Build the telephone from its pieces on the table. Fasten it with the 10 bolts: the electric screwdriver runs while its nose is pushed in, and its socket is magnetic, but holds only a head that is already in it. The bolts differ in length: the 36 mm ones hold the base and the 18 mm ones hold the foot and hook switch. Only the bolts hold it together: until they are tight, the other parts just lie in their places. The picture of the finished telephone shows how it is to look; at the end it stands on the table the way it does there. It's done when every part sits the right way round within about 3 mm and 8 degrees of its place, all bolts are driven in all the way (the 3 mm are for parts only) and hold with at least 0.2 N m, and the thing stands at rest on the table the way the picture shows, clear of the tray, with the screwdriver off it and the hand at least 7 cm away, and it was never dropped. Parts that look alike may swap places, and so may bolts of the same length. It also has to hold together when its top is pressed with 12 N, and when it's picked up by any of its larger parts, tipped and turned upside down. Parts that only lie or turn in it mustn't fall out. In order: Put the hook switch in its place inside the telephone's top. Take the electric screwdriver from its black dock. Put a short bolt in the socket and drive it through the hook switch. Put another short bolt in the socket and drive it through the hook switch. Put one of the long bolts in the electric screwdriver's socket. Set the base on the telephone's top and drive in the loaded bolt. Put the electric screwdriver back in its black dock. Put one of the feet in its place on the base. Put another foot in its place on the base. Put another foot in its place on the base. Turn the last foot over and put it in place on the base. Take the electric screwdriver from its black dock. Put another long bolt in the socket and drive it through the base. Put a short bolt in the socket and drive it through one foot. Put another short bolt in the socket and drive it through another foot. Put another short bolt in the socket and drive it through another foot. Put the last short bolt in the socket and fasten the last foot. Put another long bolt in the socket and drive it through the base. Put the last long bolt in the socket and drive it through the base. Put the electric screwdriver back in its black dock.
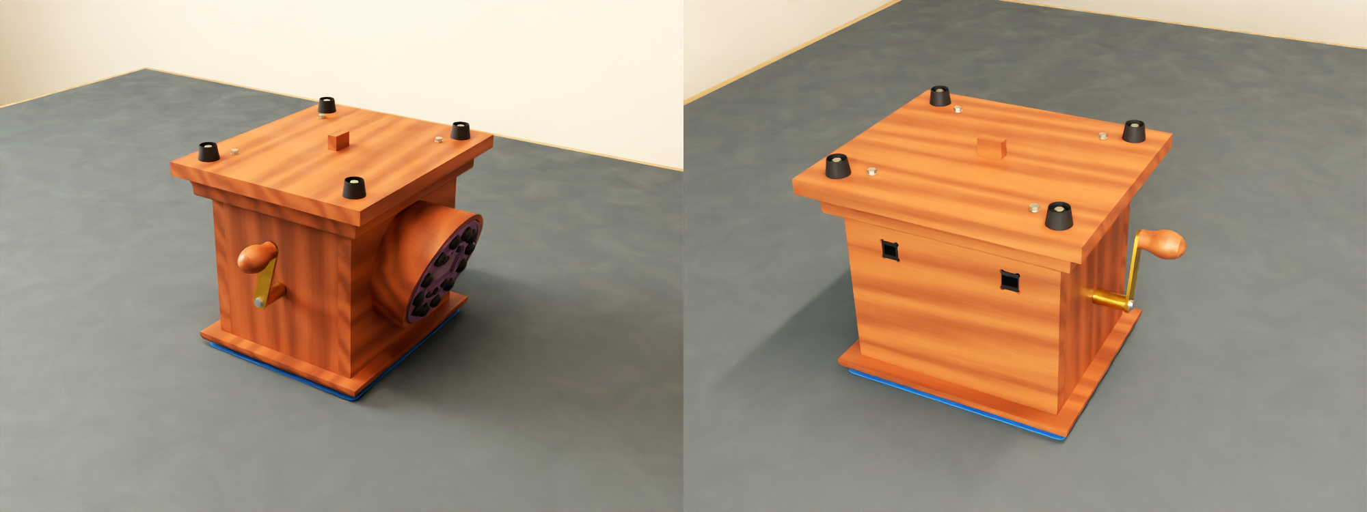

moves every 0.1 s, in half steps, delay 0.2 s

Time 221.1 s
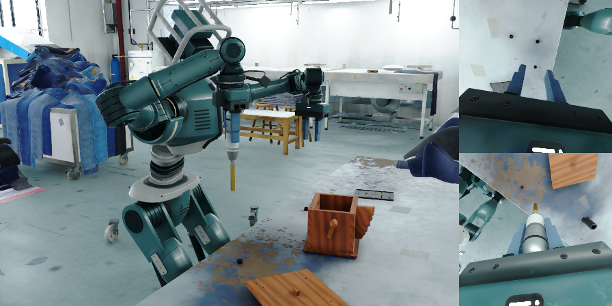C514 R501563541497600500534501406031e433540533 L570591665500600500423501564035e566548737

B503539495
B504538495
B504537495
B503535495
B502532495
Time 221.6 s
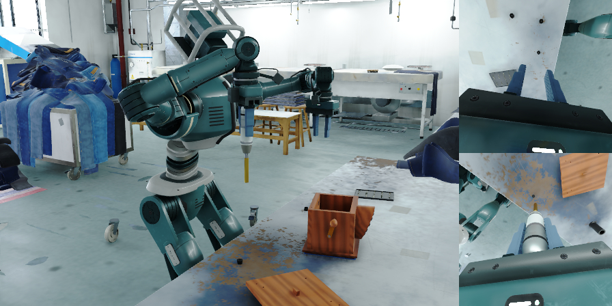C514 R510563557497600500533501405031e442540550 L582591680500600500424501565035e579548751

B502529496
B502526496
B502522497
B502518497
B501513498
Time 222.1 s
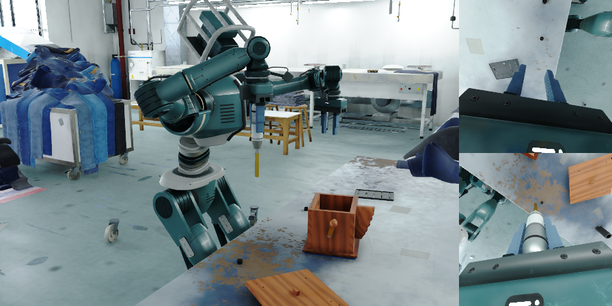C514 R517563569497600500531501405031e450540564 L591591691500600499425501567035e590548763

B501509499
hold
hold
hold
hold
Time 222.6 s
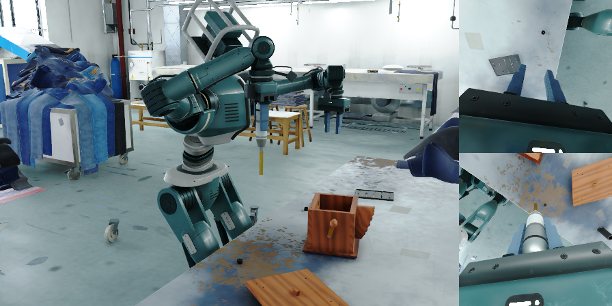C514 R520563573497600500531501405031e453540569 L594591694500600499426501567035e594548768

hold
hold
hold
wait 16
L504504501500500500495
L511510502500498500500
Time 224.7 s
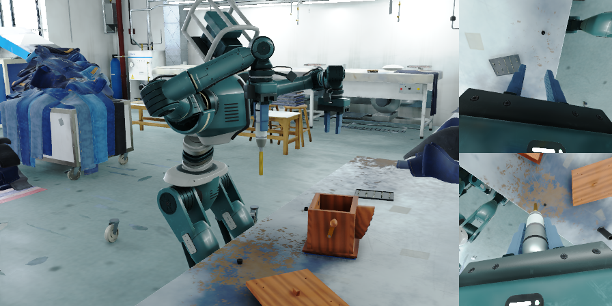C514 R520563573497600500531501405031e453540569 L594591694500600500426501567035e594548767

L523522505500494500500
L537534507500490500495
L551546512500486500500
L563556515500484500495
L570562516500482500500
